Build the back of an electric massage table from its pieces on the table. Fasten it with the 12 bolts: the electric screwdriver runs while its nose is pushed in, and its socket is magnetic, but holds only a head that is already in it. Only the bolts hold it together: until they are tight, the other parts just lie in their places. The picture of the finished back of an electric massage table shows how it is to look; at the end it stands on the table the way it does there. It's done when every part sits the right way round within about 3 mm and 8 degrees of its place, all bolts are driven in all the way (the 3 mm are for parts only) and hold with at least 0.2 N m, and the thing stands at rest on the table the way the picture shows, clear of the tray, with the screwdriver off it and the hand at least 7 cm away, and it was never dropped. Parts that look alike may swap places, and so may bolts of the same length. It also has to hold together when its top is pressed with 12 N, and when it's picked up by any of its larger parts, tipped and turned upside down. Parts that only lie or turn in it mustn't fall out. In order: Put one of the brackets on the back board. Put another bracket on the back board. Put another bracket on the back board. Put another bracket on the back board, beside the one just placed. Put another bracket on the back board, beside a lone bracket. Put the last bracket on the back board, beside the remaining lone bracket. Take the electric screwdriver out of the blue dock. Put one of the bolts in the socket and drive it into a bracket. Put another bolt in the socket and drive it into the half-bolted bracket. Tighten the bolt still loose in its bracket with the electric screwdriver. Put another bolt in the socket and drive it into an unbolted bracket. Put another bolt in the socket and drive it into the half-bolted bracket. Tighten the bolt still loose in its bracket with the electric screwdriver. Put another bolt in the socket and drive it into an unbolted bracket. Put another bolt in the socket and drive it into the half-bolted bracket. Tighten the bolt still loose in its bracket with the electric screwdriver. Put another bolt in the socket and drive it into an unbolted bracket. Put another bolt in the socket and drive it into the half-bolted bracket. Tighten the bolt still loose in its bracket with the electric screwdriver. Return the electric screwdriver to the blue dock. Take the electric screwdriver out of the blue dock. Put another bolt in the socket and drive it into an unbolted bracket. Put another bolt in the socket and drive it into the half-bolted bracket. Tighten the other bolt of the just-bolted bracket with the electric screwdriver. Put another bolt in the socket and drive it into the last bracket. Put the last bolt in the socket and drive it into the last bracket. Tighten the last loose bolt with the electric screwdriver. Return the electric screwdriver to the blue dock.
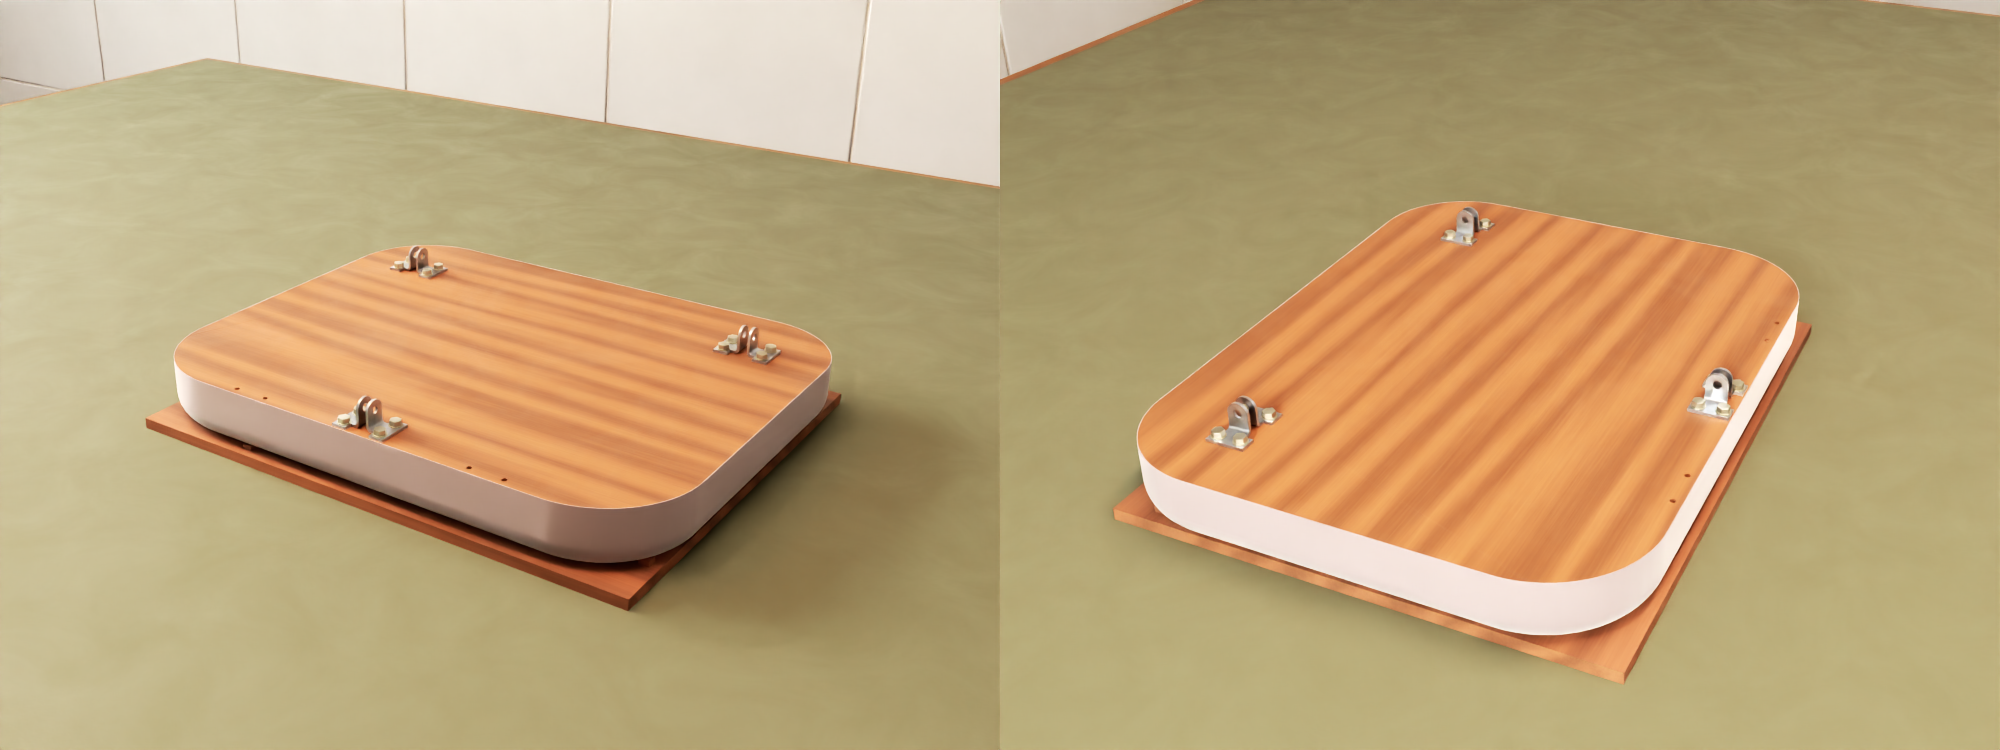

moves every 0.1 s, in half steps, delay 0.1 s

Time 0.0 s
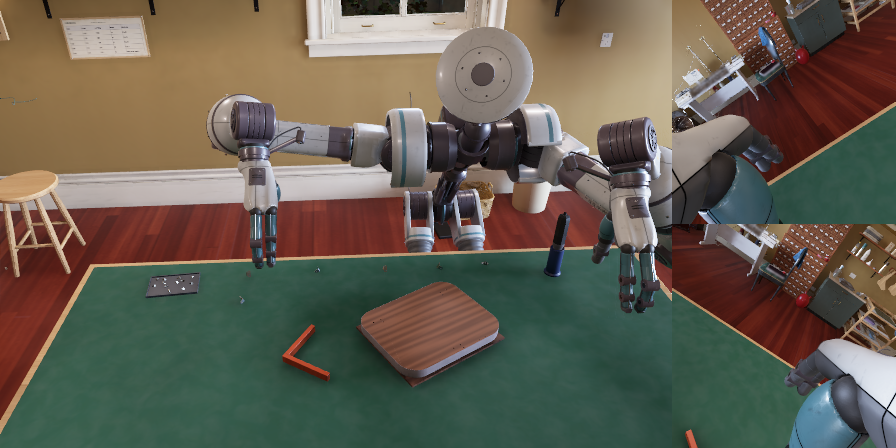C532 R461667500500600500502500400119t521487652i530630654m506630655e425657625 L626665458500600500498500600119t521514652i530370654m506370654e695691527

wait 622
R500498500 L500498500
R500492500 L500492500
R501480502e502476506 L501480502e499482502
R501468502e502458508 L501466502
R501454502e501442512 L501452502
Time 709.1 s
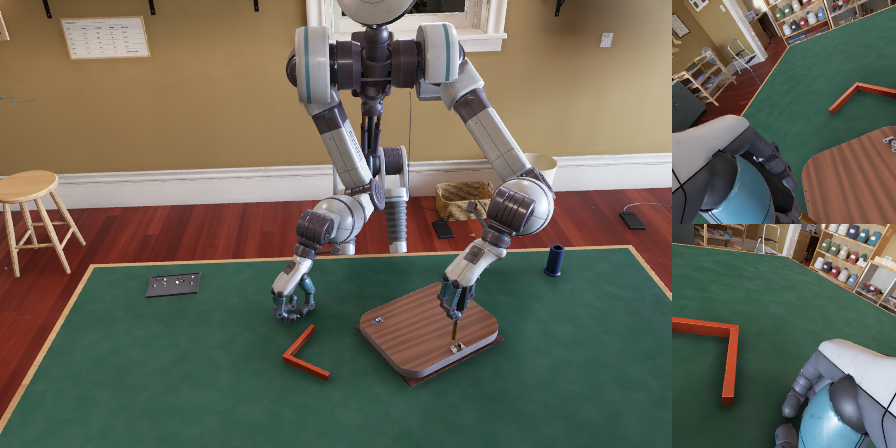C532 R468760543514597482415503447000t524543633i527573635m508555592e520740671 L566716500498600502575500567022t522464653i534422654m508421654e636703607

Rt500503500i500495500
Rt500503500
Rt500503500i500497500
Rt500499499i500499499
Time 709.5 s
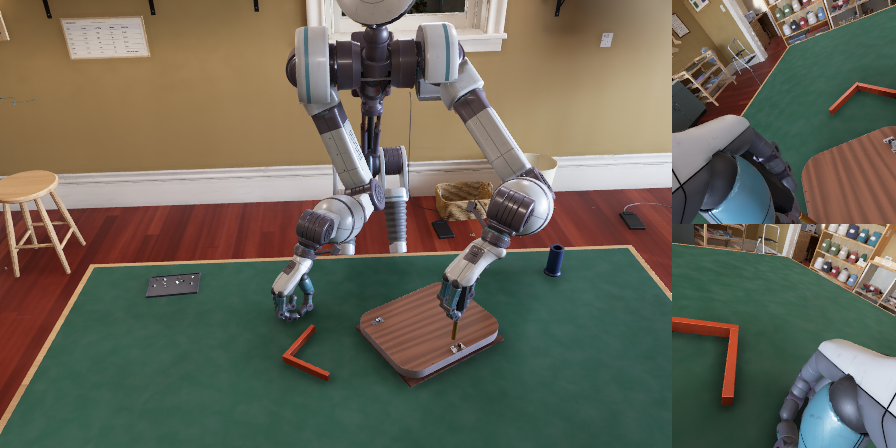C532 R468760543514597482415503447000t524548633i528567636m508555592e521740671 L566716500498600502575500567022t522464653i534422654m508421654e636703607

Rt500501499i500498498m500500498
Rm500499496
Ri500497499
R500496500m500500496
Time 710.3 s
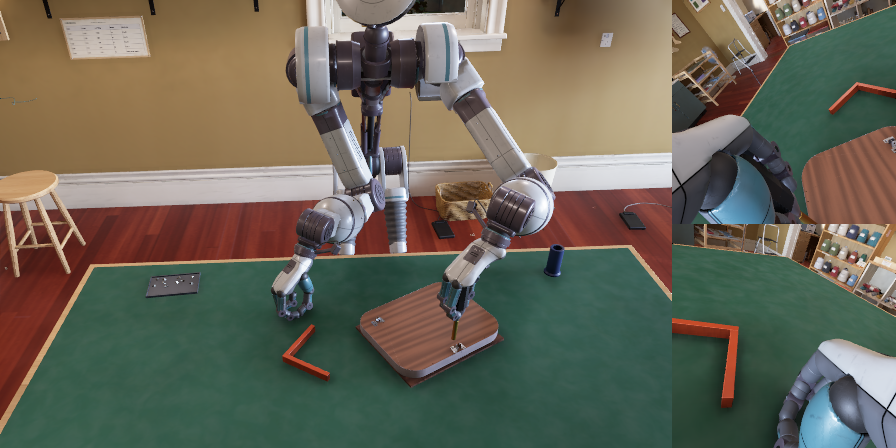C532 R468759543514597482415503447000t524548632i528564635m508554585e521740671 L566716500498600502575500567022t522464653i534422654m508421654e636703607

R500490500
R500494500
hold
hold
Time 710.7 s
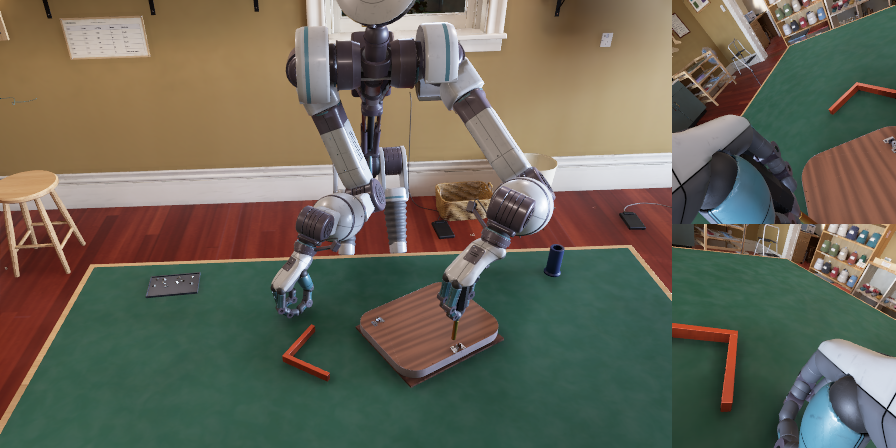C532 R468757543514597482415503447000t524548632i528564635m509554584e521740670 L566716500498600502575500567022t522464653i534422654m508421654e636703607

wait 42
R500498500501498502500
R500496500503496503500
R502492499505490505500
R501486498509484510500
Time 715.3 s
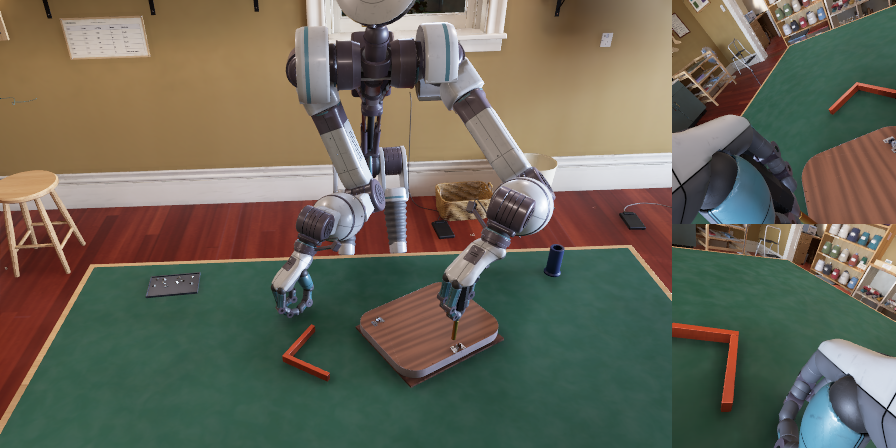C532 R468756543513598483416502445000t524548632i528564635m509554584e520740669 L566716500498600502575500567022t522464653i534422654m508421654e636703607

R501482496512478513500
R502478493515472517500
R504476493515470519500
R502476493516470521500
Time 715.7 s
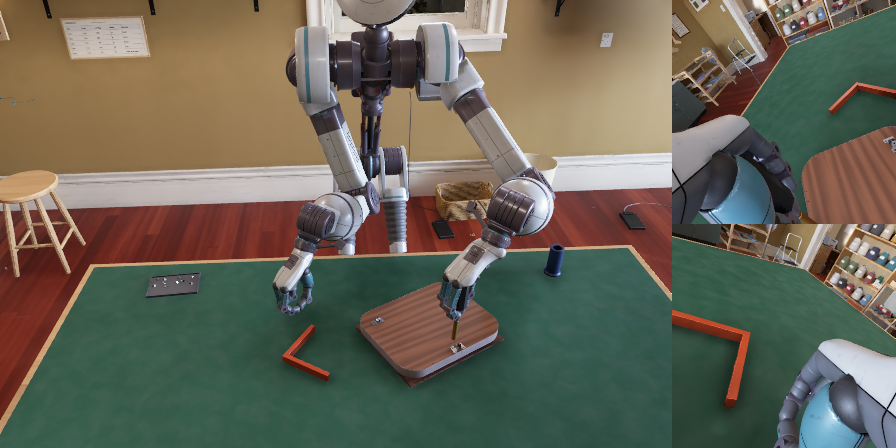C532 R469752542505600494427499432000t524548632i528564635m509554584e513742666 L566716500498600502575500567022t522464653i534422654m508421654e636703607

R504476493515470523500
R504476493513468523500
R505476495513468523500 L500492500
R505476495511470524500 L498482501
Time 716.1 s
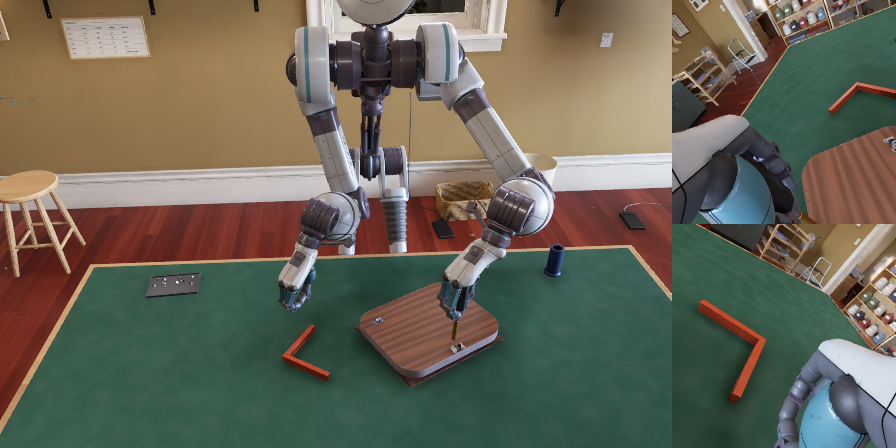C532 R469748541491600502441496419000t524548632i528564635m509554584e507744664 L566716500498600502575500567022t522464653i534422654m508421654e636703607

R505476495508470523500 L496466501500502500500
R503478495507470525500 L493446504
R503478495505470526500 L485426506500504500500
R505478496505470526500 L475410509500504500500
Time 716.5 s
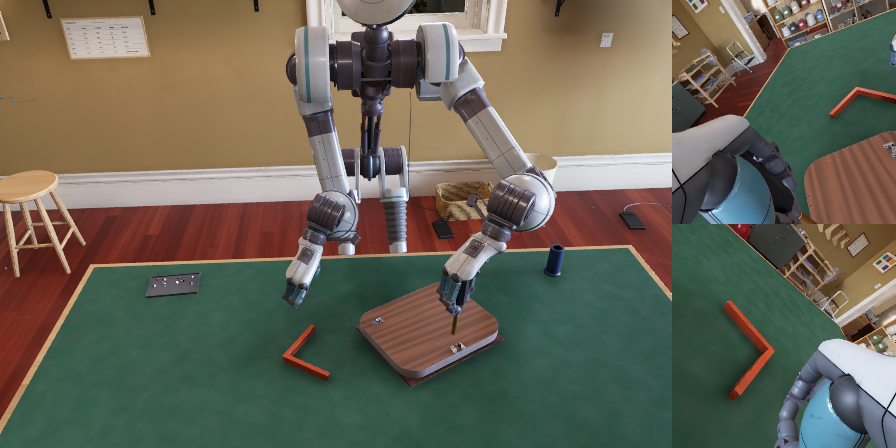C532 R469743540472596505461493408000t524548632i528564635m509554584e498746662 L566710500498600502575500566022t522464653i534422654m508421654e636700605

R505476496502470524500 L466406511500506500500
R505478496501470525500 L456406514
R503480497499470527500 L447412519499506498500
R501480498497470528500 L435420522
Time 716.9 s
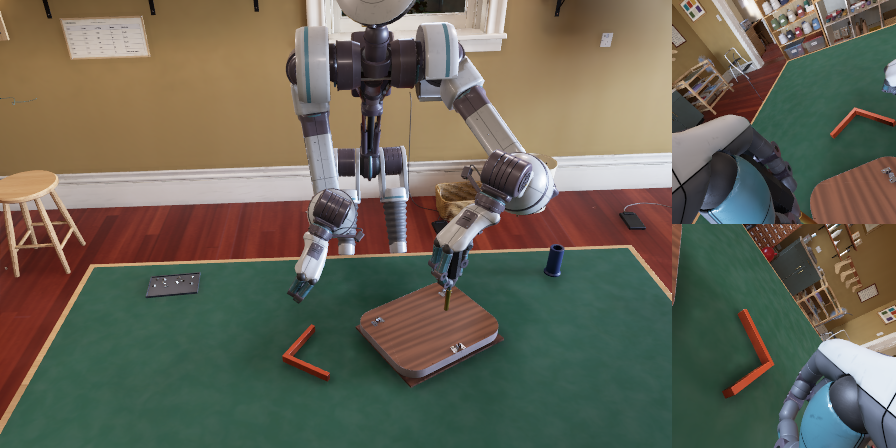C532 R469738539452588497486490402000t524548632i528564635m509554584e486748665 L558690503498600502577500563022t522464653i534422654m508421654e632692596

R501478498497470526500 L428428524502506499500
R504478499494470524500 L420436526502506499500
R504478499492470525500 L416442527500506500500
R502478499490470525500 L413450530500504500500
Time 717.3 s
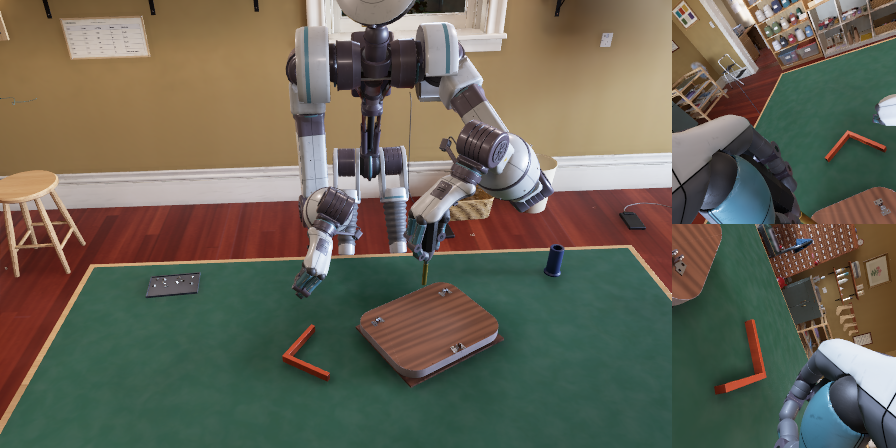C532 R469733538438577483510486401000t524548632i528564635m509554584e474749669 L543676508499600502580499560022t522464653i534422654m508421654e623686588

R499478498490470525500 L411458531500504500500
R499480498488472524500 L407464532500506500500
R499480498486472525500 L405470532500506500500
R499480498485470523500 L403478533500506500500
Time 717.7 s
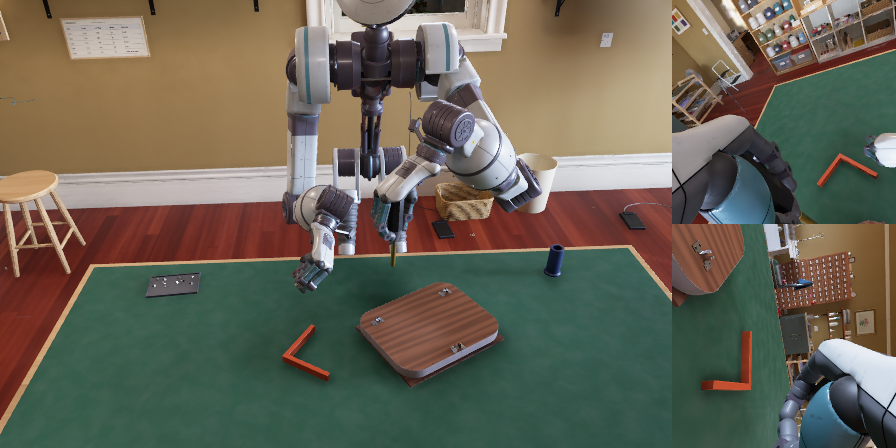C532 R469728537431564467530483406000t524548632i528564635m509554584e463748672 L527668513499600502582499558022t522464653i534422654m508421654e615684584

R498478499483470521500 L403484533500506500500
R496480499481470522500 L401492533
R498480499481470520500 L401496533500504500500
R498480499478470518500 L401502533500506500500
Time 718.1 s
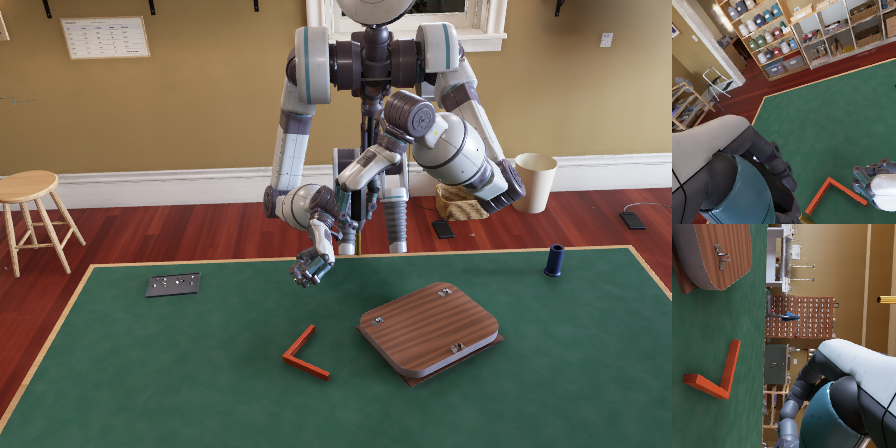C532 R469723535431546444554480418000t524548632i528564635m509554584e442745680 L504665521500600502584499554022t522464653i534422654m508421654e599682579

R497480497478470517500 L403510533500506500500
R495484497478472517500i500498499 L405522532500506500500
R495484495479476514500 L409532531
R495492495482480511500 L417544529498504501500
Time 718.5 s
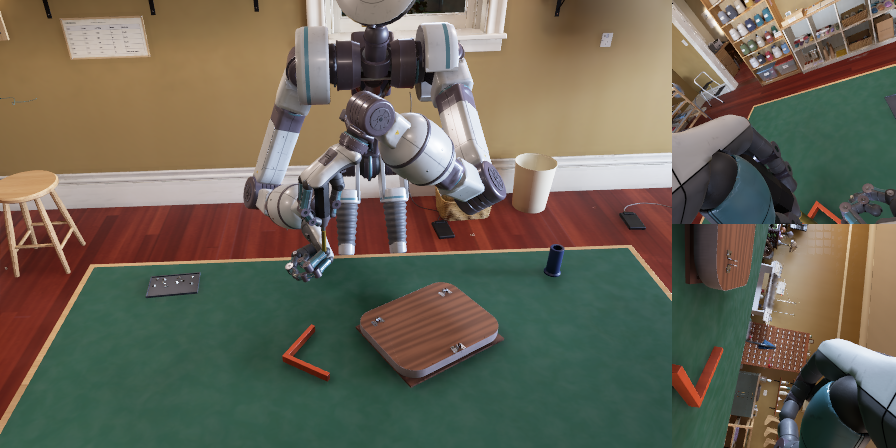C532 R469718534439528425571476434000t524548632i528564634m509554584e427739686 L485669528501600503586498551022t522464653i534422654m508421654e586683578

R496494495486484508500 L428552526498506501500
R499498498491490505500 L445556519
R500500500494494502500 L462550513500504500500
L478538510
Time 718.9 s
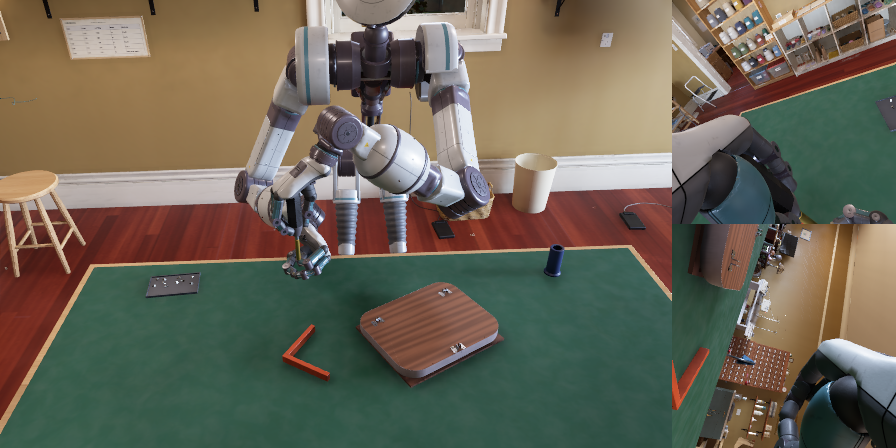C532 R469717533445519418578475442000t524548632i528564634m509554584e423737689 L472678532501600502587498549022t522464653i534422654m508421654e580687580

L489524505
hold
hold
hold
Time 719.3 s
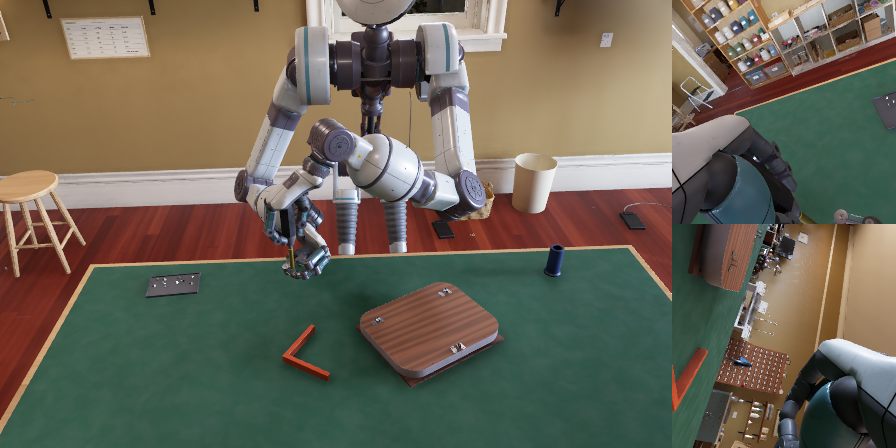C532 R469717533446518417578474443000t524548632i528564634m509554584e423737689 L469685533502600502588498547022t522464653i534422654m508421654e579690581

hold
Re571528524
hold
R502500501 L502498501
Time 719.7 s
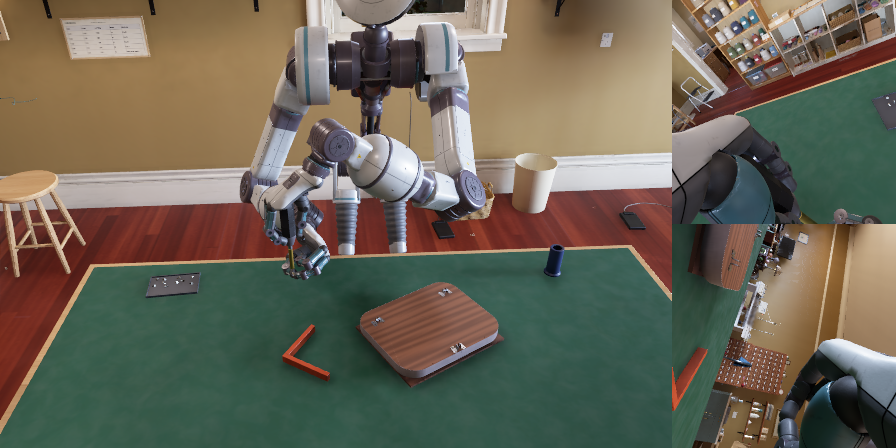C532 R469717533446518418578474443000t524548632i528564634m509554584e427739691 L468685533501600502588498547022t522464653i534422654m508421654e579690581

hold
hold
hold
hold
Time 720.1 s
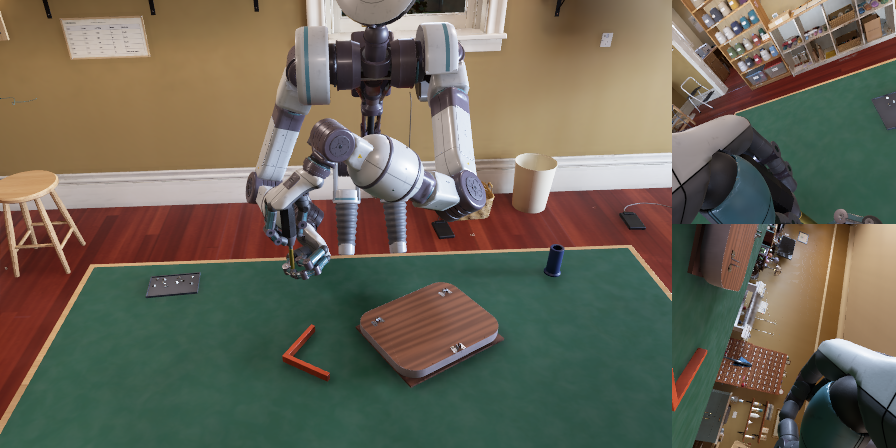C532 R469717533446518417578474443000t524548632i528564634m509554584e432741692 L469685533501600502588498547022t522464653i534422654m508421654e579690581

hold
hold
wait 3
Rt501503499
hold
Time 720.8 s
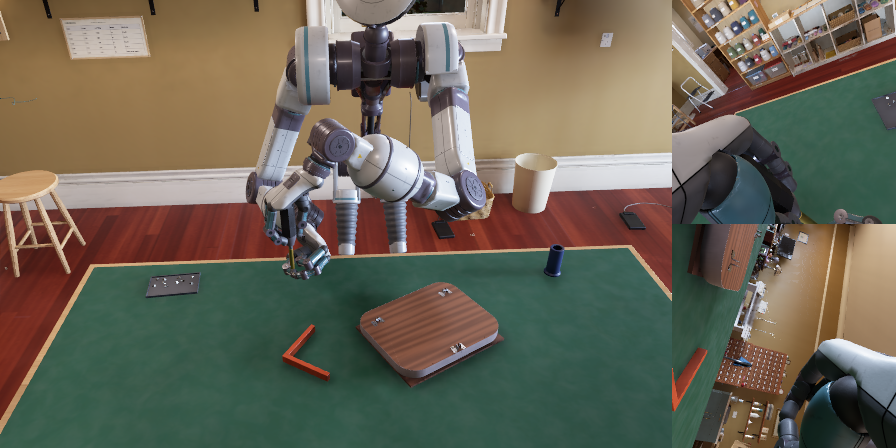C532 R469717533446518418578474443000t524548632i528564634m509554584e432741692 L469685533501600502588498547022t522464653i534422654m508421654e579690581

hold
hold
hold
hold
hold
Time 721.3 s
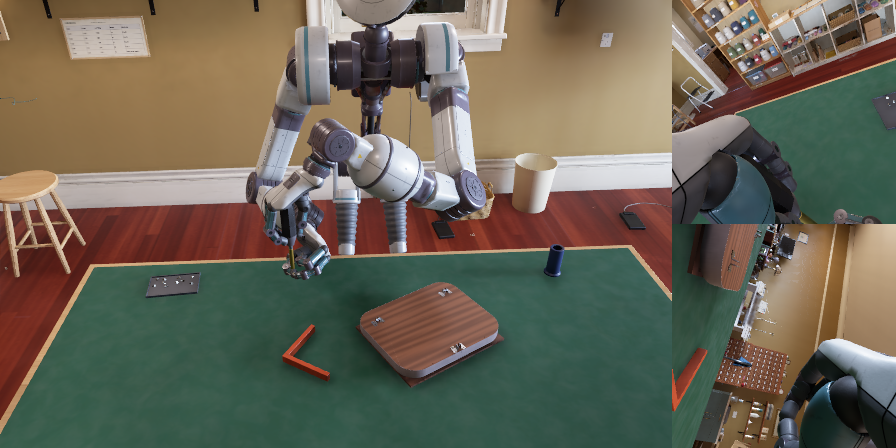C532 R469717533446518418578474443000t524549633i528564635m509554584e432741692 L469685533501600502588498547022t522464653i534422654m508421654e579690581

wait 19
L501500502500502500500
L501504504498504501500
L504510505498508501500
L504514505498510501500
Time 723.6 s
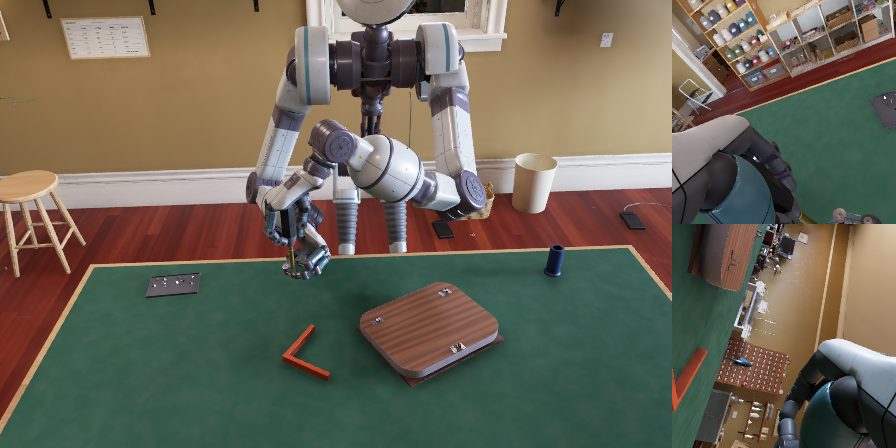C532 R469717533446518417578474443000t524549633i528564635m509554584e432741692 L469685533501600501589498546022t522464653i534422654m508421654e579690582

L503514503500508500500
L501510504500504500500
L501506502500502500500
L499504502
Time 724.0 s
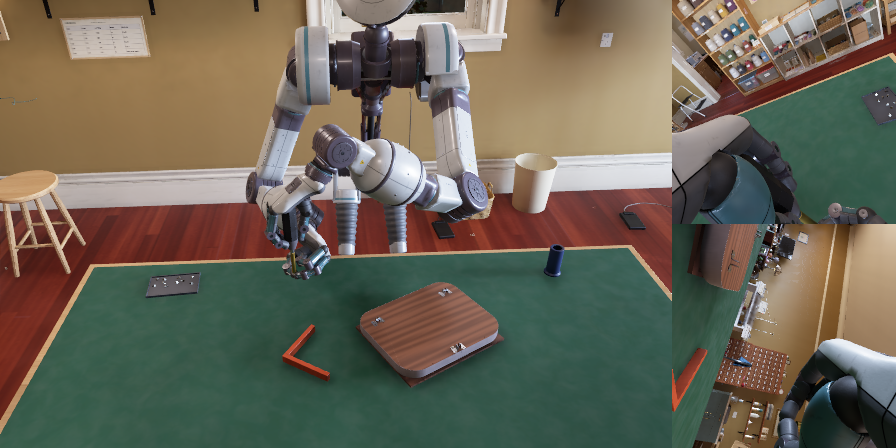C532 R469717533446518417578474443000t524549633i528564635m509554584e432741692 L469688534501600501591498541022t522464653i534422654m508421654e581692583

hold
L500500500
L502500499500496500500
L502500499500490500500
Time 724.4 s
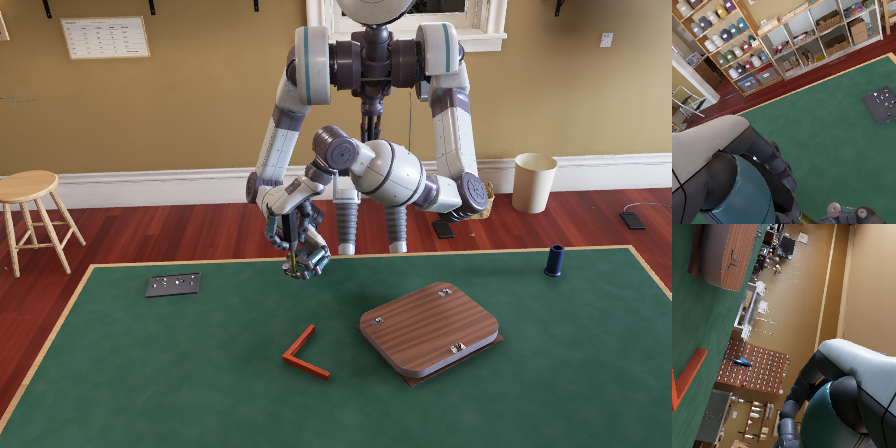C532 R469717533446518418578474443000t524549633i528564635m509554584e432741692 L469689534501600501591498541022t522464653i534422654m508421654e581692583

L501500502500486500500
L501498502500486500500
L499498502500496500500
L498498501500506500500
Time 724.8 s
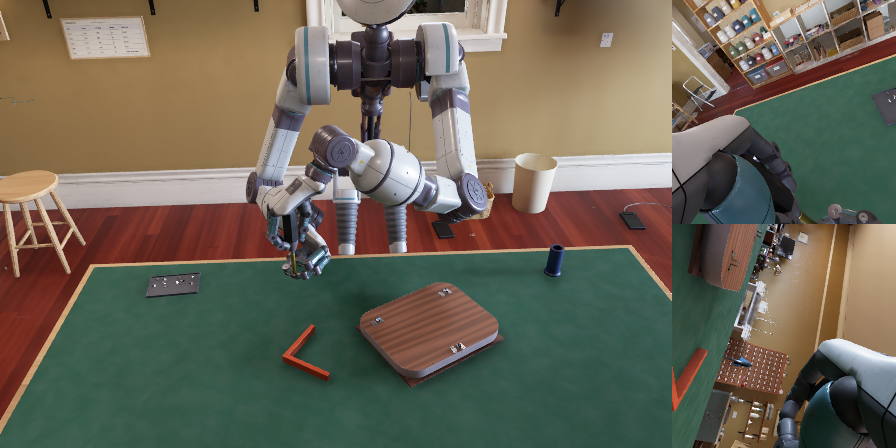C532 R469717533446518417578474443000t525548633i528564635m509554584e432741692 L469689534501600501587498549022t522464653i534422654m508421654e581693583

Ri500498500 L498500501500516500500
L499500498500522500500
L501500498500522500500
Rt500503498 L501498498500518500500
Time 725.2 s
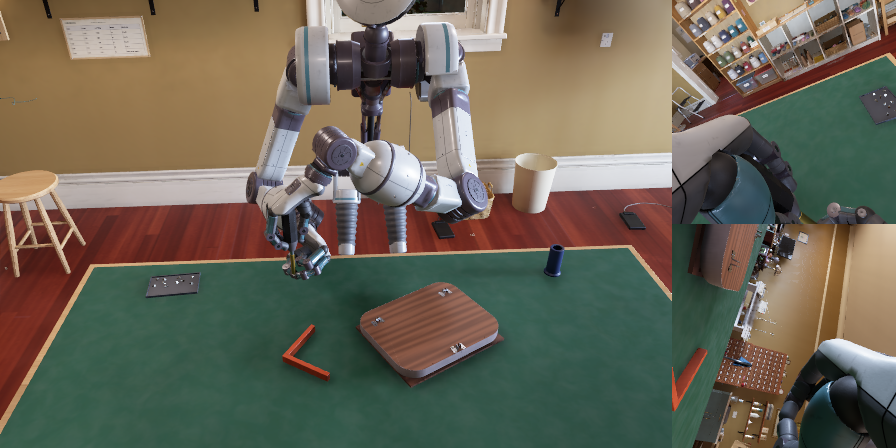C532 R469717533446518418578474443000t525548633i528564635m509554584e432741692 L469689534501600501592498538022t522464653i534422654m508421654e581692583

hold
Rt500504498m500501499 L502498501500496500500
Ri501498499m500501498 L501500504500488500500
Rt500505498i501497499m500501497 L501500502500486500500
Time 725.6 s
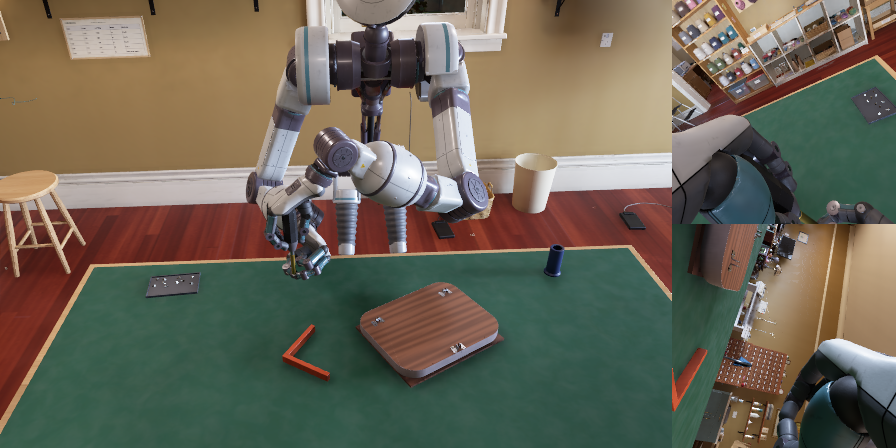C532 R469717533446518418578474443000t525548633i528564635m509555583e432741692 L469689534501600501593499537022t522464653i534422654m508421654e581692583

Rt500504498i500498499m500500499 L498498501500490500500
Rm500500501
L500494500
L501492502
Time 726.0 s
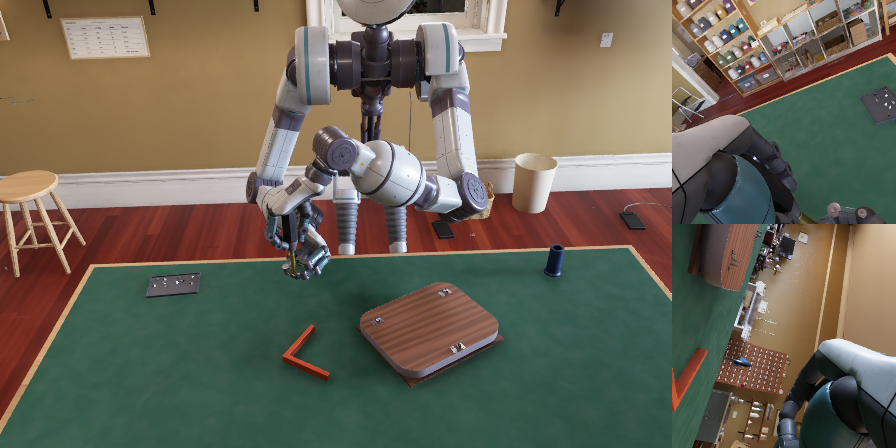C532 R469717533446518418578474443000t524548633i528564635m509555582e432741692 L469689534501600501591499541022t522464653i534422654m508421654e581692583

L500488500
L500484500
L499482498
L498482499
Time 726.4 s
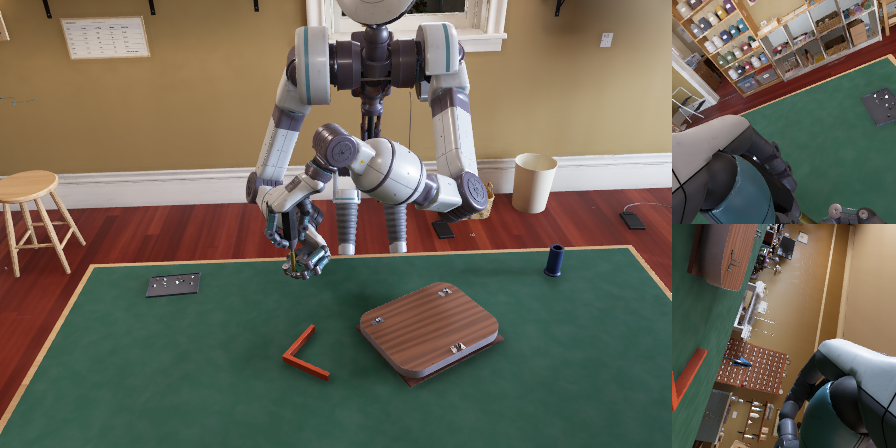C532 R469717533446518417578474444000t524548633i528564635m509555583e432741692 L469687534501600501591499541022t522464653i534422654m508421654e580691582

L498484499
L499486498
hold
hold
